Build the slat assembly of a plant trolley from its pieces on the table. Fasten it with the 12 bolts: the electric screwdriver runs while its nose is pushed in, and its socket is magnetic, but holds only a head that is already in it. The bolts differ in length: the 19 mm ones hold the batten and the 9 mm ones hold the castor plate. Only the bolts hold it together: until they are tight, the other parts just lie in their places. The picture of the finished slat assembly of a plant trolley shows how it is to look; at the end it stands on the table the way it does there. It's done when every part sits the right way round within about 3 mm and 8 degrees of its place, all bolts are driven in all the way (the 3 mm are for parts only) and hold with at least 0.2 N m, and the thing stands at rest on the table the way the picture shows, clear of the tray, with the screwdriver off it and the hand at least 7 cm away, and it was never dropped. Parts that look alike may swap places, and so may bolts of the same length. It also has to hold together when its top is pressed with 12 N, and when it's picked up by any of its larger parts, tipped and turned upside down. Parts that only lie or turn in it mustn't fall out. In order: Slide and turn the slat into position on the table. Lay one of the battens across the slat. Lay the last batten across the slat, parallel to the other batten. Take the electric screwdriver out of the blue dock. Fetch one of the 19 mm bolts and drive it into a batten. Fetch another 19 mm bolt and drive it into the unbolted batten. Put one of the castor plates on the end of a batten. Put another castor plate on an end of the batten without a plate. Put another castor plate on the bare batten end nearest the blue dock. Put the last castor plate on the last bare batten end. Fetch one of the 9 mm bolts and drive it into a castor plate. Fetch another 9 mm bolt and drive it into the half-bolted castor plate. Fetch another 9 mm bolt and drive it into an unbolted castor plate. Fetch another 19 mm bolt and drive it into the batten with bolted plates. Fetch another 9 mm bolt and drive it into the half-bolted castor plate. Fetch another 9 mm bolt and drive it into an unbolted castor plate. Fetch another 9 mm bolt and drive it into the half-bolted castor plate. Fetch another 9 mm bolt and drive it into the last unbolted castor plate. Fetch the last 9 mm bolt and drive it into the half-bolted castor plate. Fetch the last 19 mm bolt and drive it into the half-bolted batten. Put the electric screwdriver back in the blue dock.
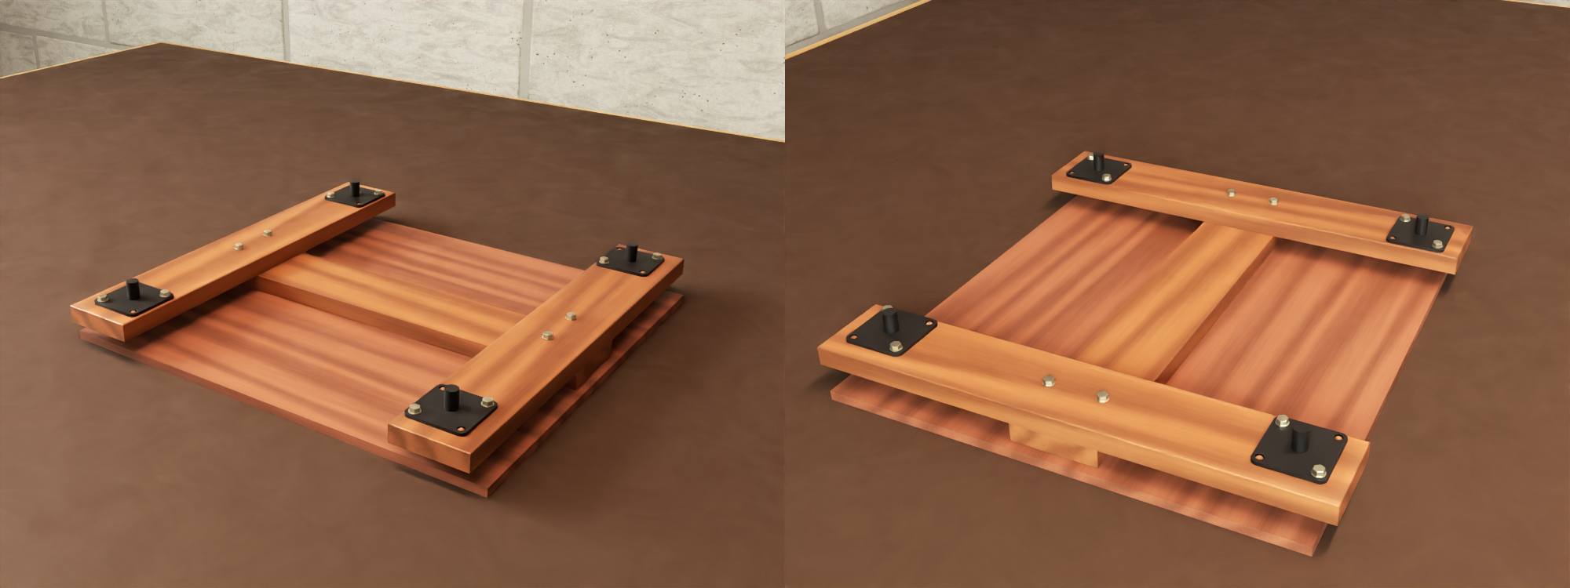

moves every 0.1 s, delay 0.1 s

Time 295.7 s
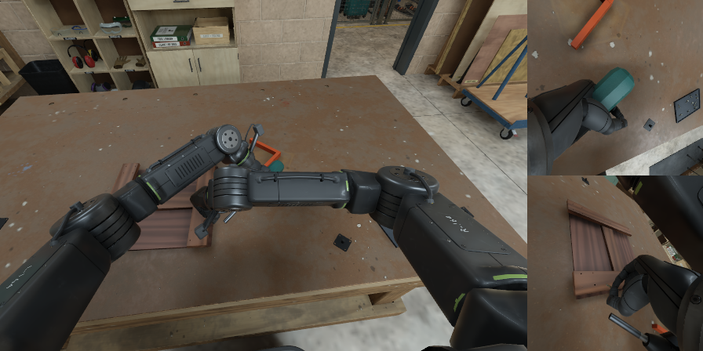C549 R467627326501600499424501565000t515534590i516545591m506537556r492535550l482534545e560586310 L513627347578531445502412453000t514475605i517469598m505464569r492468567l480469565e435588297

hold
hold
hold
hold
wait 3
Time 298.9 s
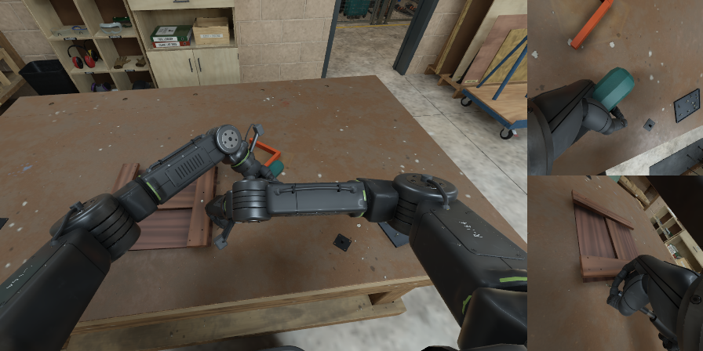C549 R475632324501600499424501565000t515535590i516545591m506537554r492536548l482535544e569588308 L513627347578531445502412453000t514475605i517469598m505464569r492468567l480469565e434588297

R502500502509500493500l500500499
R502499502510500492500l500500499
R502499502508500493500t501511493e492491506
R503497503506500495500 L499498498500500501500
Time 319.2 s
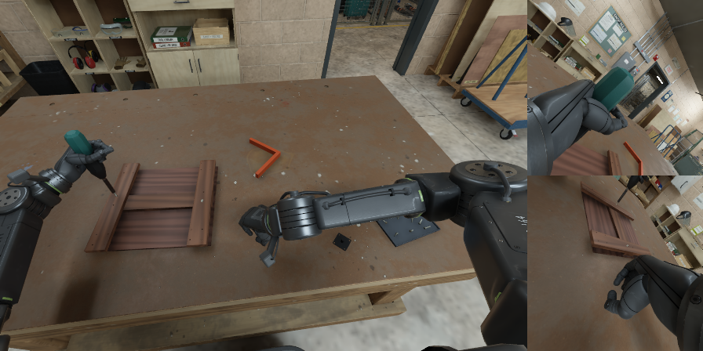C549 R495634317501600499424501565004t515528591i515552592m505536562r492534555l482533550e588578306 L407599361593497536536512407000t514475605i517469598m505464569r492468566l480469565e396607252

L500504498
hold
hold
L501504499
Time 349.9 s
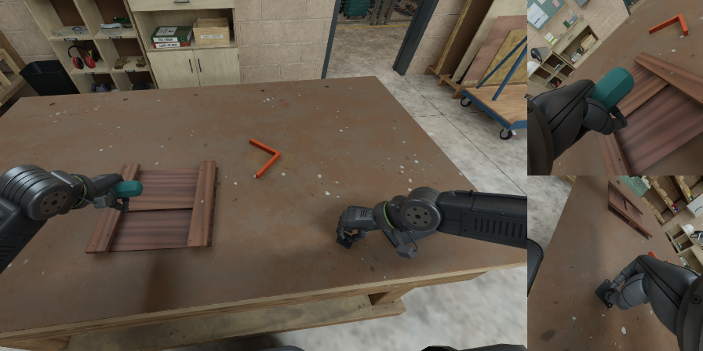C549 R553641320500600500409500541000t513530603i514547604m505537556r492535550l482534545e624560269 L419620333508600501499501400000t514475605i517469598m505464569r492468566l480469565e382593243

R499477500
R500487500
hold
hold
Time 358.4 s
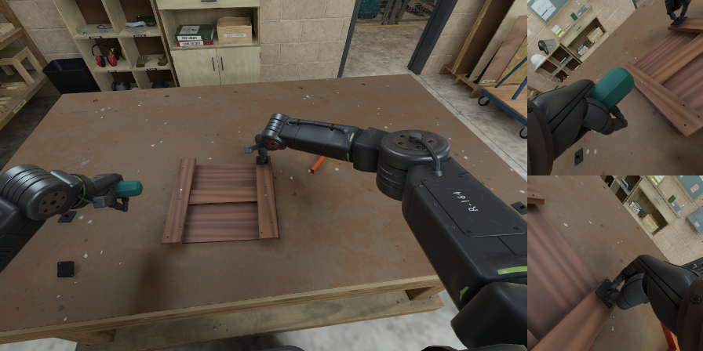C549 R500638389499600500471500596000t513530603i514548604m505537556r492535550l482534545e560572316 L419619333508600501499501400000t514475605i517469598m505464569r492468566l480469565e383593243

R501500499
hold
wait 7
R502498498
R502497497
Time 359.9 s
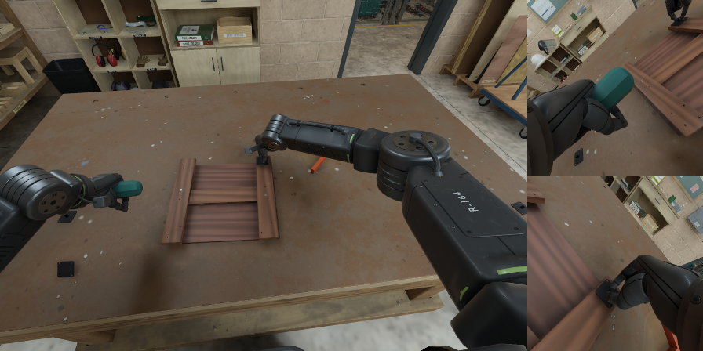C549 R501638388499600500471500596000t513530603i514548604m505537556r492535550l482534545e561572316 L419619333508600501499501400000t514475605i517469598m505464569r492468566l480469565e383593243

Rt500501500i500499500
R501500498t500499500i500501500
Rt500499500i500502500
Rt500498500i500502500
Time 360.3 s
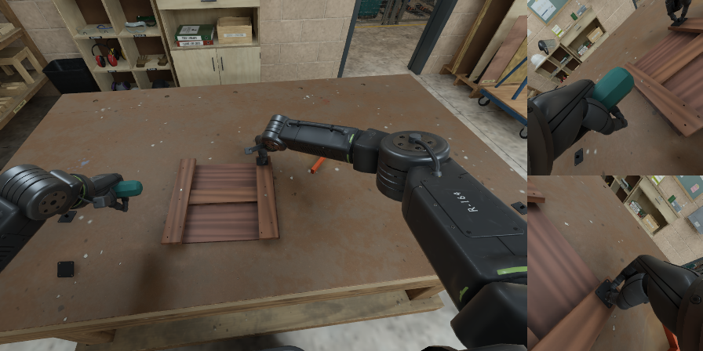C549 R501639388499600500471500596001t513529604i513548605m505537556r492535550l482534545e561572316 L419619333508600501499501400000t514475605i517469598m505464569r492468566l480469565e383593243

Rt500497500i500503500
hold
Ri499503500m500500502r500500501l500500501
Rt500497500i499503500m500500504r500499503l500499503 Lt503468480i507527476
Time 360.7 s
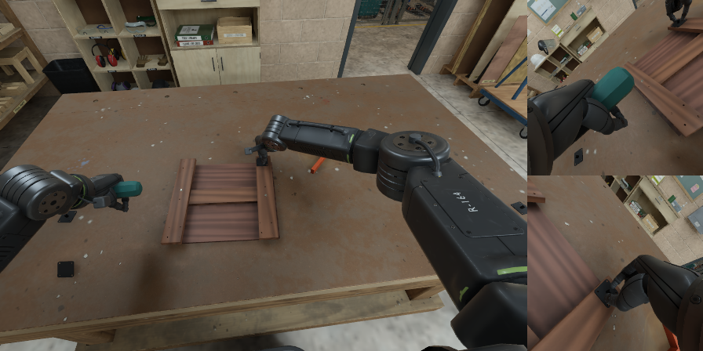C549 R501639388499600500471500596005t513527604i514551604m505537556r492535550l482534545e561572316 L419620333509600500499501400000t515475605i516469599m505463566r492468564l481469562e383593243

Rt500497501i499503501m500500505r500499504l500499504 Lt503468480m500500496
Ri500503501m500500504r500499504 Li507528475
Rm500500503r500500503l500500502 Li507527474
R501497499 Lm500500496
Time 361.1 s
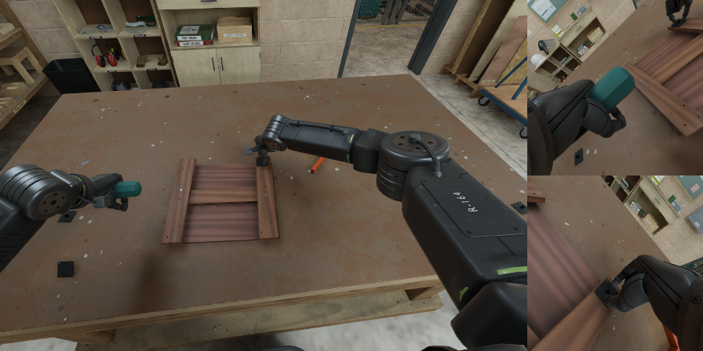C549 R501639388499600500471500596010t513524604i513555605m505537561r492533554l482533549e561572316 L419619333508600501499501400000t513474603i517471600m505464565r492468563l481469561e383593243

R502490499l500500501 Lt506467481i507527472
R506482500 Lt509470483
R516479502 Lt508486494i505518482m500500496
R525480505 Lt508488496i504516485
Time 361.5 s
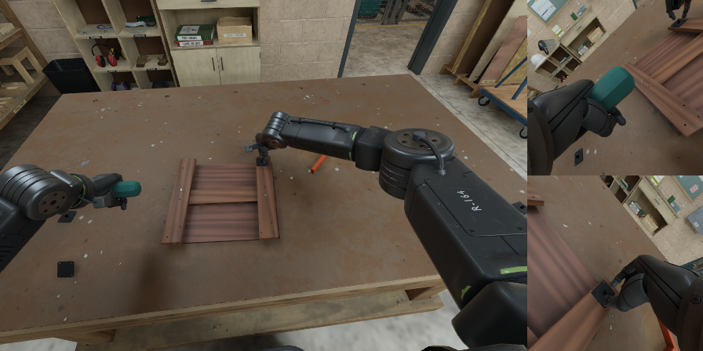C549 R501636388499600500471500596010t513523605i513555605m505537562r492534555l482533550e562571316 L419619333508600501499501400000t511460596i518479594m505465565r492469563l481469561e383593243

R529486506
R525491505 Li504518482
R516495503
Lt507486495
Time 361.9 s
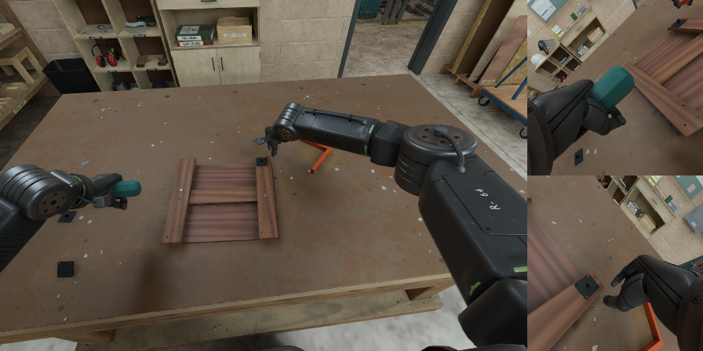C549 R509632390499600500471500596010t513523605i513555605m505537562r492534555l482533550e567568315 L419619333508600501499501400000t512462597i518478595m505465565r492469563l481469561e383593243

hold
Li504518482
hold
Lt508486495
Li504518481
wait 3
Li504517483
Lt509486495
hold
Li504518481
hold
hold
Lt510486495
hold
hold
Lt510485494
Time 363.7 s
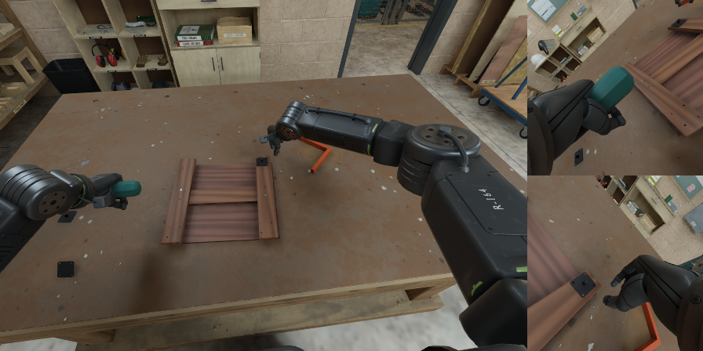C549 R510631391499600500471500596010t513523605i513555605m505537562r492534555l482533550e569568315 L419619333508600501499501400000t513462598i518479593m505465565r492469563l481469561e383593243

hold
Li503518482
hold
hold
Li504519479
hold
Li504519480
hold
Li504518481
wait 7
Li503518482 B500501500
B500505500
B500513500
Li504519480 B500523500
B500533500
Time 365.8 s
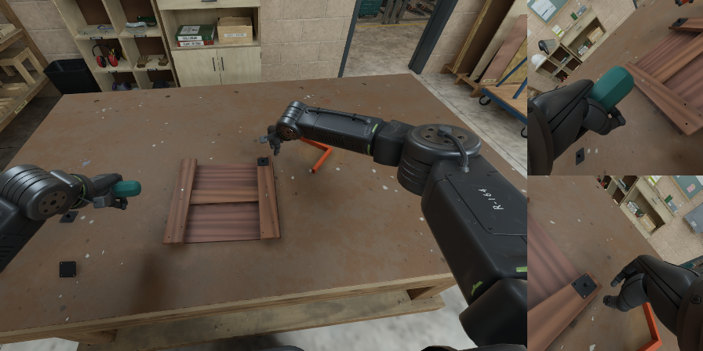C549 R510631391499600500471500596010t513523605i513555605m505537562r492534555l482533550e567568315 L419619333508600501499501400000t513462598i518478594m505465565r492469563l481469561e381593242

B500541501
B500548501
B500554500
B500559500
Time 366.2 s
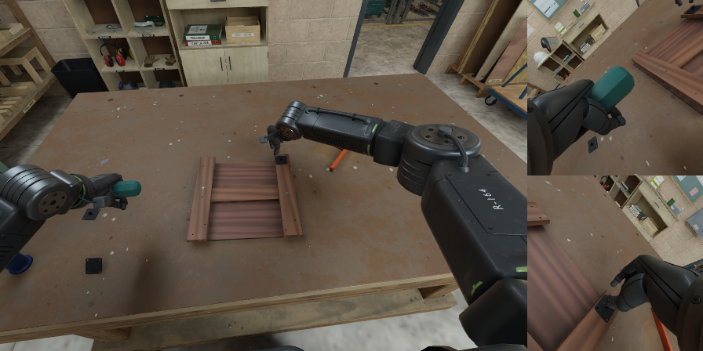C549 R510631391499600500471500596010t513523605i513555605m505537562r492534555l482533550e568568315 L419619333508600501499501400000t513462598i518479593m505465565r492469563l481469561e382593243

Li504518481 B500563501
B499565501
B499567501
B500567501
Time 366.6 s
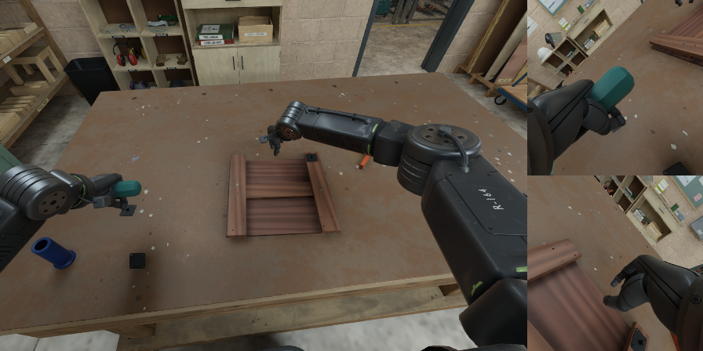C549 R510631391499600500471500596010t513523605i513555605m505537562r492534555l482533550e568568315 L419619333508600501499501400000t513462598i518479593m505465565r492469563l481469561e383593242

B500565500
B500562500
Li503518482 B500558500
B500553501
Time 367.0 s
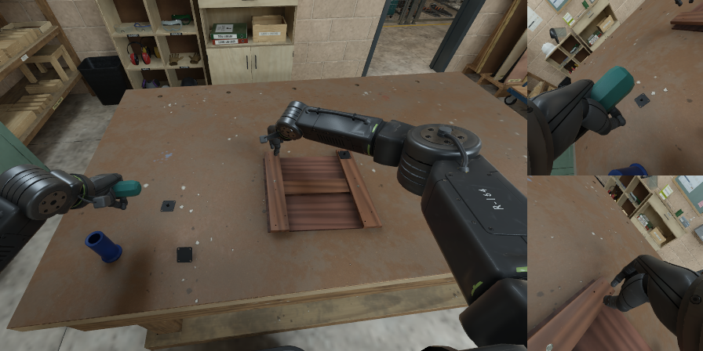C549 R510631391499600500471500596010t513523605i513555605m505537562r492534555l482533550e569568315 L419620333509600501499501400000t513462598i518479593m505465565r492469563l481469561e383593243

B500546501
Li504519480 B500538500
B500530500
B500521500
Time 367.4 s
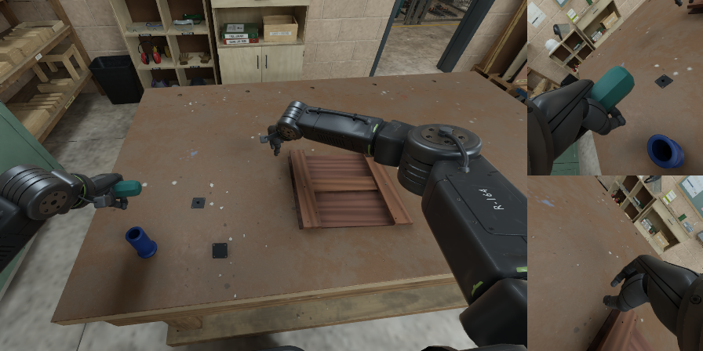C549 R511631391500600500471500596010t513523605i513555605m505537562r492534555l482533550e570568315 L420620333509600501499501400000t513462598i518478594m505465565r492469563l481469561e384593243

B500512500
hold
Li504518481
hold
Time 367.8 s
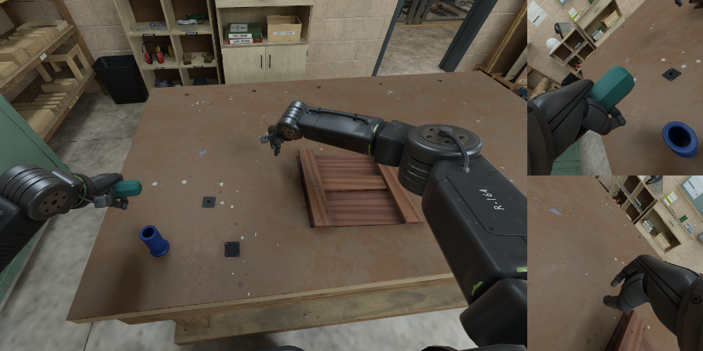C549 R511631391499600500471500596010t513523605i513555605m505537562r492534555l482533550e570568315 L420619333509600501499501400000t513462598i518479593m505465565r492469563l481469561e384593243

hold
hold
hold
Li503518482
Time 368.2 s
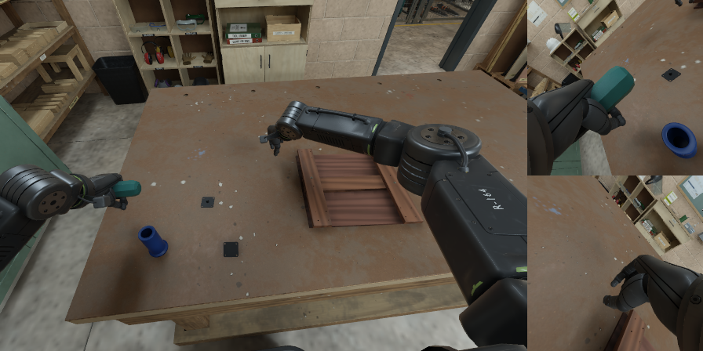C549 R510631391499600500471500596010t513523605i513555605m505537562r492534555l482533550e569568315 L419619333508600501499501400000t513462598i518479593m505465565r492469563l481469561e383593243

hold
hold
Li504519480
hold
hold
hold
hold
Li504518481
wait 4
R498499497 Li503518482
R492500492500498500500
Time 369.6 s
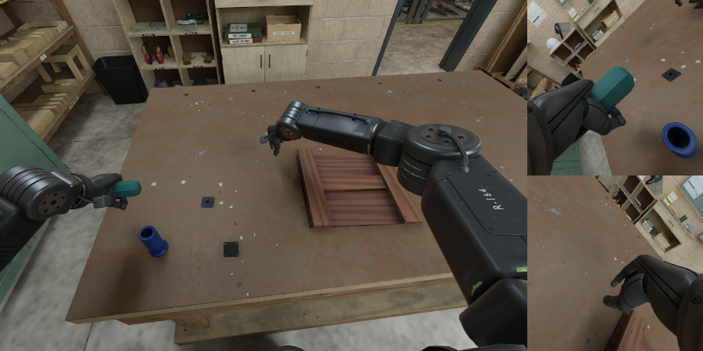C549 R510631391499600500471500596010t513523605i513555605m505537562r492534555l482533550e569568315 L419619333508600501499501400000t513463598i518479593m505465565r492469563l481469561e383593243

R482502485500496500500
R471504477500493500500 Li504519480
R462505471500492500500
R455504465500490500500
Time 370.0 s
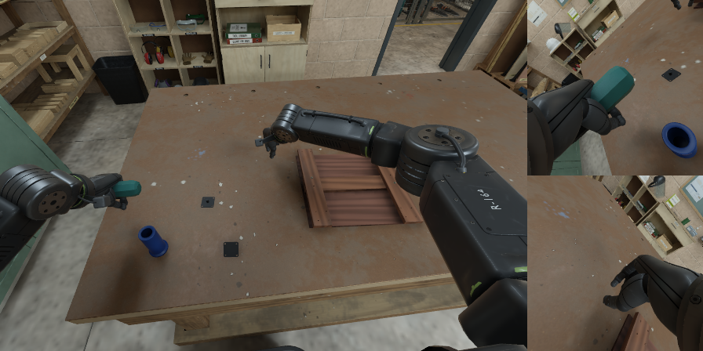C549 R505632387499600500468500595010t513523605i513555605m505537562r492534555l482533550e568569315 L419619333508600501499501400000t513462598i518478594m505465565r492469563l481469561e383593243

R451504462500489500500e482503502
R449504460500489500500 Li504518481
R448505460500489500500
R448505460500489501500
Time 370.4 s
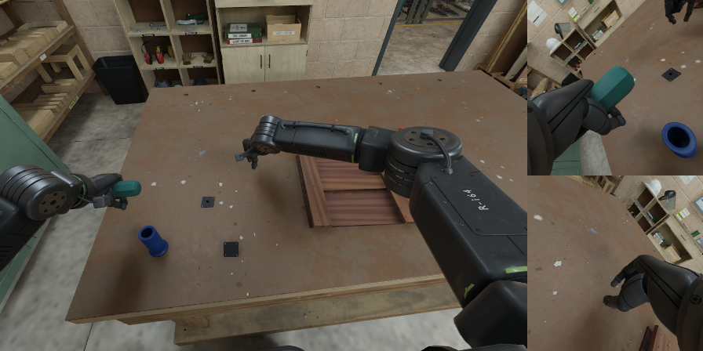C549 R490634377500600500458500591010t513523605i513555605m505537562r492534555l482533550e563570316 L419619333508600501499501400000t513462598i518479593m505465565r492469563l481469561e383593243

R451504462500489501500
R455503464500490501500e473504500
R462502469500491500500 Li503518482
R471501475500493500500
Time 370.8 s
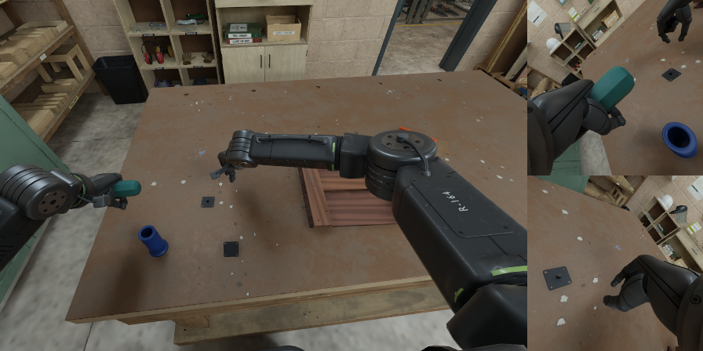C549 R474635365499600500448500585010t513523605i513555605m505537562r492534555l482533550e555572316 L419619333508600501499501400000t513463598i518479593m505465565r492469563l481469561e383593243

R481501483500495500500
R491500490 Li504519480
hold
hold
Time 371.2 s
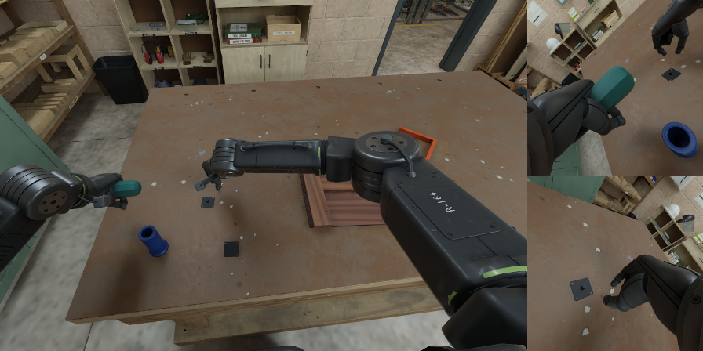C549 R466636359500600500442500582010t513523605i513555605m505537562r492534555l482533550e550572316 L419619333508600501499501400000t513462598i518478594m505465565r492469563l481469561e383593243

hold
Li504518481
R501499499
hold
hold
hold
Li503518482
hold
hold
Li504519480
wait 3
Li504518481
hold
R499501497500497500500
R496504495500494500500
R493508491500488500500 Li503518482
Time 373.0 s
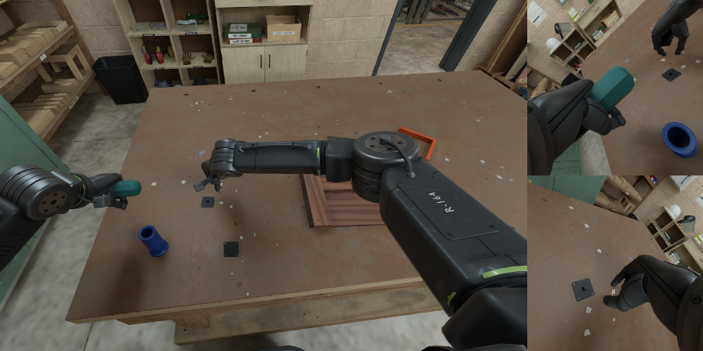C549 R466636359500600500441500581010t513523605i513555605m505537562r492534555l482533550e550572316 L419619333508600501499501400000t513463598i518479593m505465565r492469563l481469561e383593243

R490511489500484500500
R487512487500481501500
R487512488500482501500 Li504519480
R490513490500485501500
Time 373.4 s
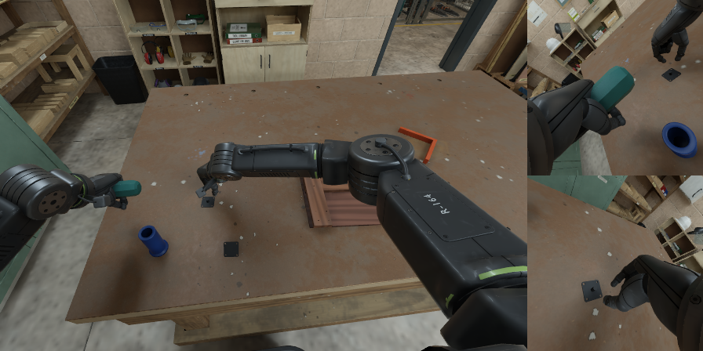C549 R463639356500600500430500571010t513523605i513555605m505537562r492534555l482533550e548574316 L419619333508600501499501400000t513462598i518478594m505465565r492469563l481469561e383593243

R494514493500490500500
R497515496500494500500
R499514497 Li504518481
R500510498
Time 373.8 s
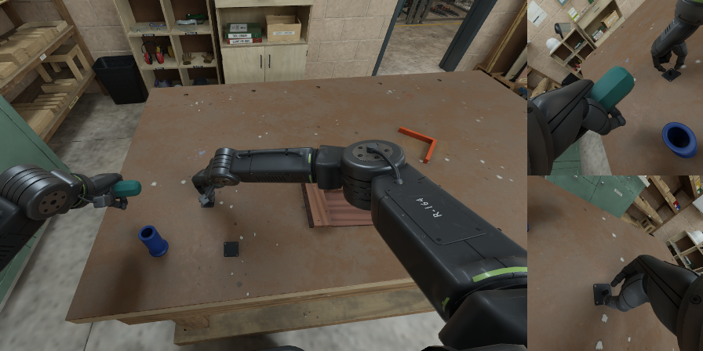C549 R460644354500600499421500561010t513523605i513555605m505537562r492534555l482533550e546576315 L419619333508600501499501400000t513462598i518479593m505465565r492469563l481469561e383593243

R501505499
hold
R501500499 Li503518482
Re498497500
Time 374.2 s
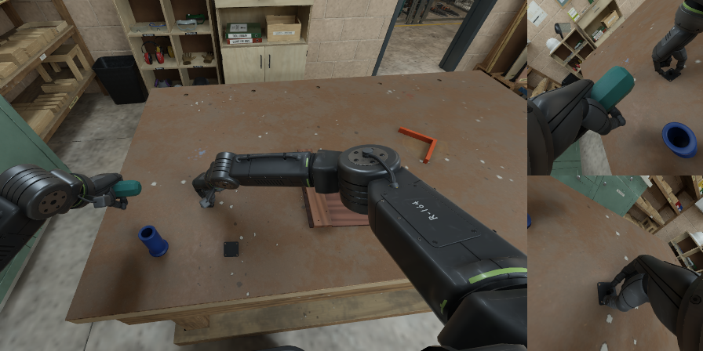C549 R460646354500600499420500561010t513523605i513555605m505537562r492534555l482533550e545578314 L419619333508600501499501400000t513463598i518479593m505465565r492469563l481469561e383593243

hold
Li504519480
hold
hold
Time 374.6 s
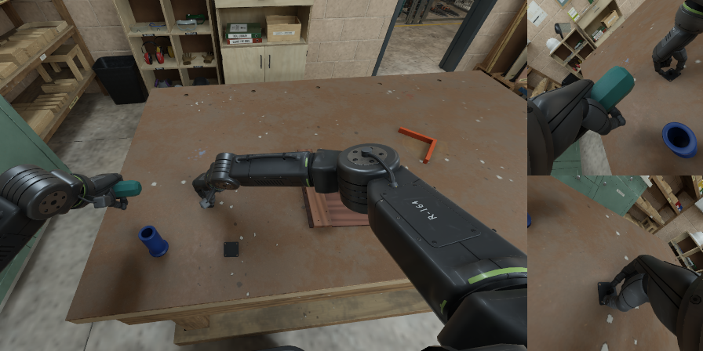C549 R460647354500600499420500561010t513523605i513555605m505537562r492534555l482533550e545577314 L419619333508600501499501400000t513462598i518478594m505465565r492469563l481469561e383593243

hold
Li504518481
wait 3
R502500499 Li503518482
R502501499
R502502499
Li504519480
hold
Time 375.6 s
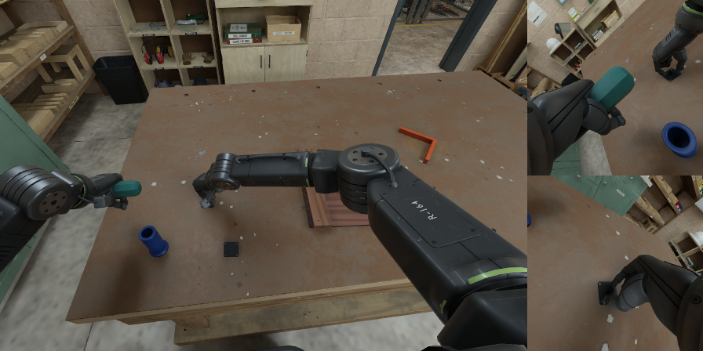C549 R460647354500600499421500561010t513523605i513555605m505537562r492534555l482533550e545577314 L419619333508600501499501400000t513462598i518478594m505465565r492469563l481469561e383593243

Rt500503500i500497500
Rt500505499i500496499
Rt500507498i500494498m500500497r500500498l500500498 Li504518481
Rt500506498i501493498
Rr500500497
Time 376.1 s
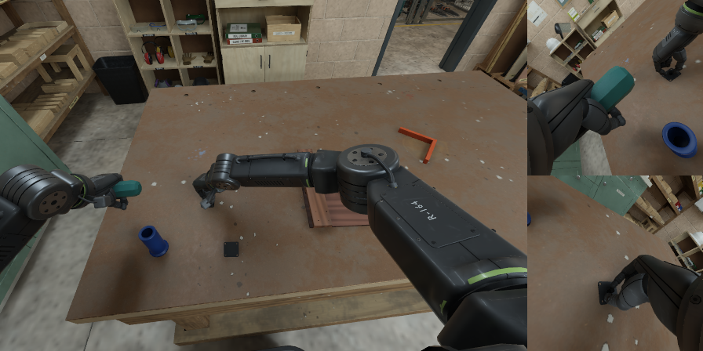C549 R460647354500600499420500561003t513529604i513551604m505537561r492534554l482533549e545578314 L419620333508600501499501400000t513463598i518479593m505465565r492469563l481469561e383593243

Rm500500497l500500498
Rr500500498 Li503518482
Rt500501500m500500497r500500498l500500498
Rr500501498l500501498
R501500499 Li504519480
Rt500502500
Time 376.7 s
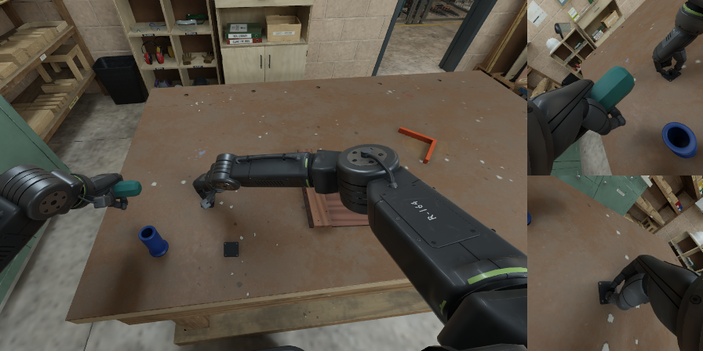C549 R460648354500600499420500561000t513530603i514549604m505537556r492534550l482534545e545578314 L419619333508600501499501400000t513462598i518478594m505465565r492469563l481469561e383593243

hold
hold
Ri500498500 Li504518481
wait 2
Rt500503499
R502500498 Li503518482
hold
Rt501503499
Ri501497499 Li504519480
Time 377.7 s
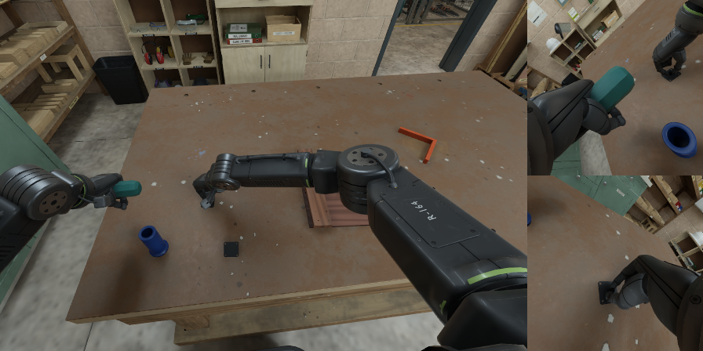C549 R460647354500600499420500561000t513531603i513549604m505537556r492535550l482534545e545578314 L419619333508600501499501400000t513462598i518478594m505465565r492469563l481469561e383593243

hold
R501500499
Rt500502500 Li504518481
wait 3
Li503518482
hold
hold
Li504519481
Li504519480
Rt501503499
hold
R502495499
R502486499 Li504518481
R506473501501502501500
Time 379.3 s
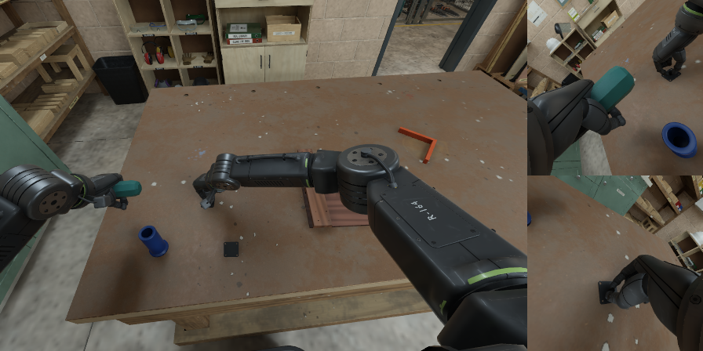C549 R460647354500600499420500561000t513531603i514549604m505537556r492535550l482534545e545578314 L419619333508600501499501400000t513463598i518479593m505465565r492469563l481469561e383593243

R513460504501505501500i500497499
R524461508500511500500 Li503518482
R536473513500517500500
R546487517500522500500e531491502
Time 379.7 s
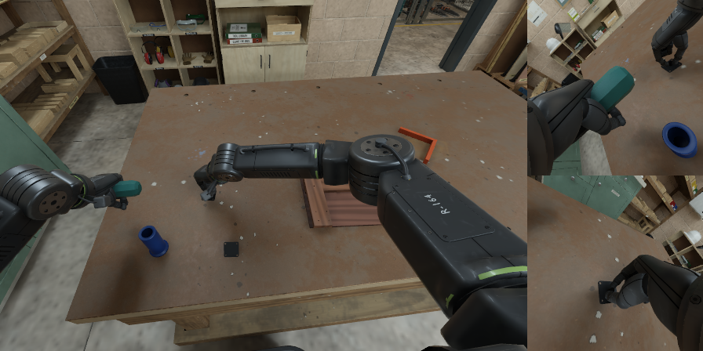C549 R463638355499600500423499564000t513531603i514549604m505537556r492535550l482534545e550573316 L419619333509600501499501400000t513463598i518479593m505465565r492469563l481469561e383593243

R551494520500525500500 Li504519480
R554497521500526500500
R554498521500526500500
R555499520500526500500 Li504518481
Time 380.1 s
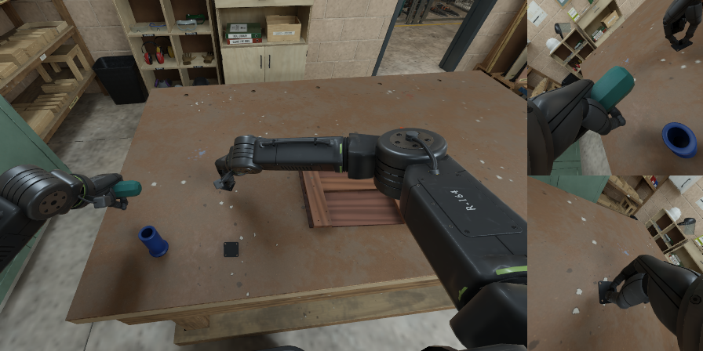C549 R477635361499600500442499581000t513531603i514549604m505537556r492535550l482534545e561571316 L419620333509600501499501400000t513463598i518479594m505465565r492469563l481469561e383593243

R555499520500526499500e527499496
R554498520500526499500
R554498520500526499500
R554498520500526500500 Li503518482
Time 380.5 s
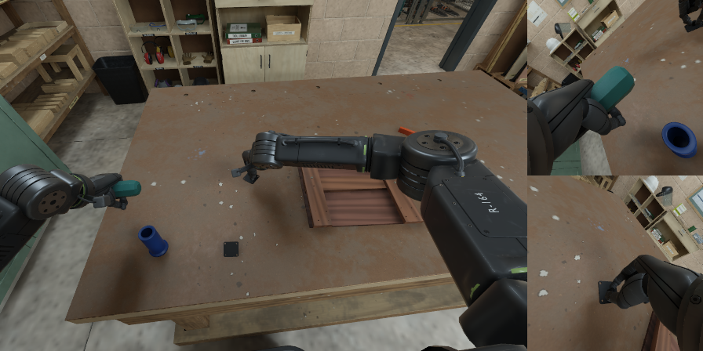C549 R494634367500600500467500594000t513531603i514549604m505537556r492535550l482534545e570570314 L419619333508600501499501400000t513463598i518479593m505465565r492469563l481469561e383593243

R555499520500526500500e519499494
R556500520500526500500
R555500520500526499500 Li504519481
R554500521501526499500
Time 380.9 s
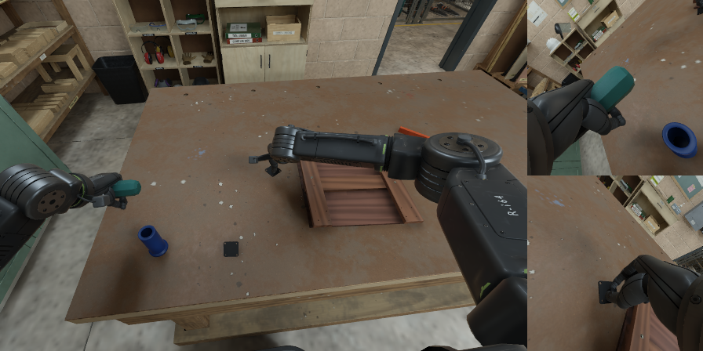C549 R511634374499600500495500600000t513531603i514549604m505537556r492535550l482534545e577570312 L419619333508600501499501400000t513462598i518478594m505465565r492469563l481469561e383593243

R553499522501527499500t500503499e508498497
R553498522500527500500 Li504519480
R554498522500526500500
R554498521500525500500
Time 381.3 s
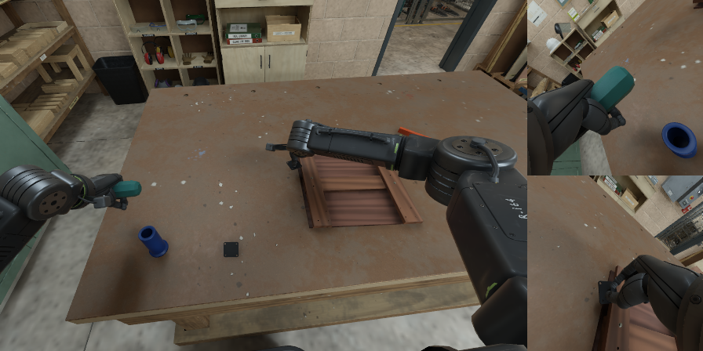C549 R528635381500600500523500597000t513531603i514549604m505537556r492535550l482534545e580570311 L419620333508600501499501400000t513462598i518478594m505465565r492469563l481469561e383593243

R552498519501524499500
R544499516501521499500
R534500511501516499500 Li504518481
R523500507500511500500 Li503518482
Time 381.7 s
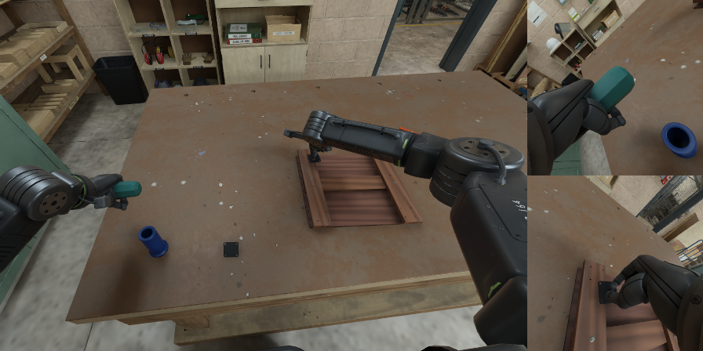C549 R544634387500600500548500588000t513531603i514549604m505537556r492535550l482534545e582571310 L419620333508600501499501400000t513463598i518479593m505465565r492469563l481469561e383593243

hold
R506499501
Li504519480
hold
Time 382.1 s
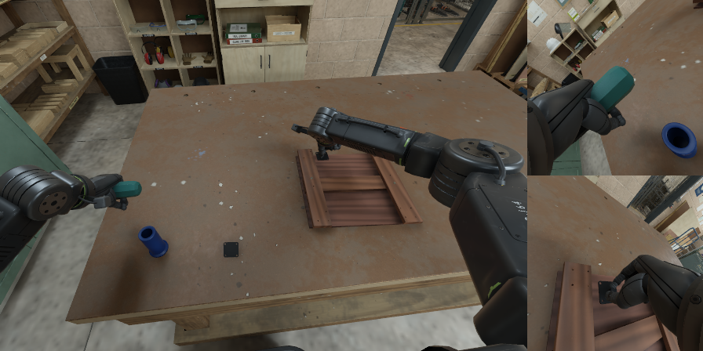C549 R550635389500600500556500583000t513531603i514549604m505537556r492535550l482534545e582571310 L419620333508600501499501400000t513462598i518478594m505465565r492469563l481469561e383593243

hold
hold
Li504518481
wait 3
Li503518482
hold
hold
Li504519481
hold
R500499500
R494500504 Li504519480
R486502509
R477503515e466502511
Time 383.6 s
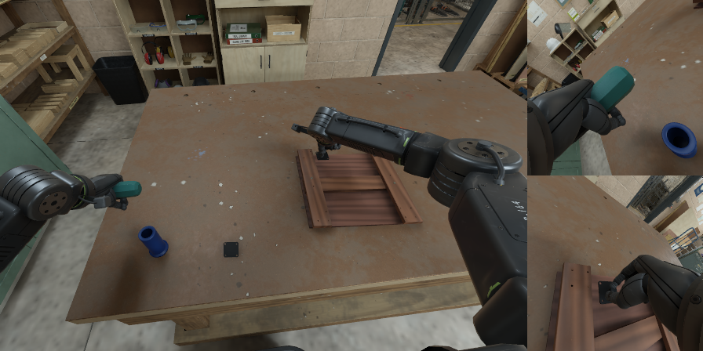C549 R549635390500600500556500583000t513531603i514549604m505537556r492535550l482534545e581571310 L419620333508600501499501400000t513463598i518478594m505465565r492469563l481469561e383593243

R471503518
R474504515
R481505510501499500500t499503499 Li504518481
R490508505 Li503518482
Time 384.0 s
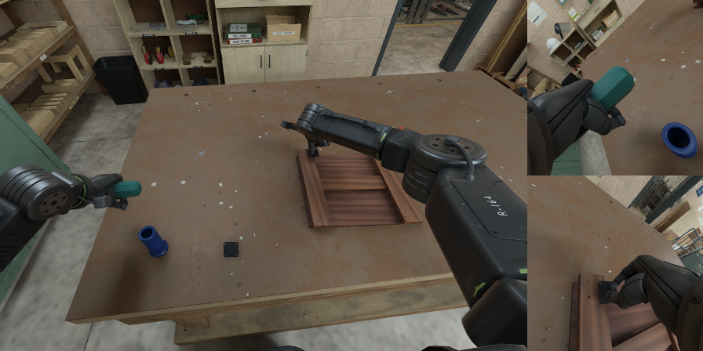C549 R542636395500600499556501583000t513531603i514549604m505537556r492535550l482534545e570572314 L419620333508600501499501400000t513463598i518479593m505465565r492469563l481469561e383593243

R496508502
R499506500501500500500t500502499
Li504519480
Rt501503499
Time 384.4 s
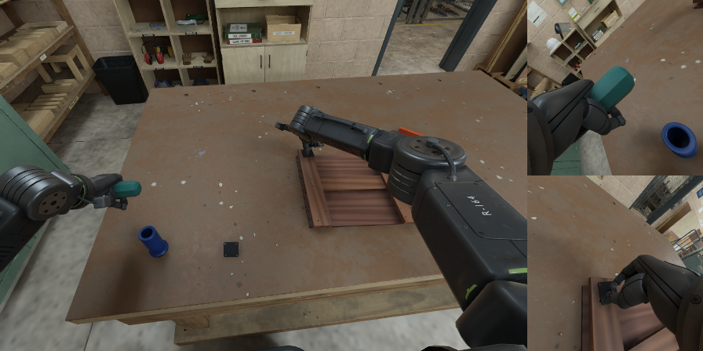C549 R539638397500600500555500583000t512531603i514549604m505537556r492535550l482534545e566573314 L419620333508600501499501400000t513462598i518478594m505465565r492469563l481469561e383593243

hold
Li504518481
hold
hold
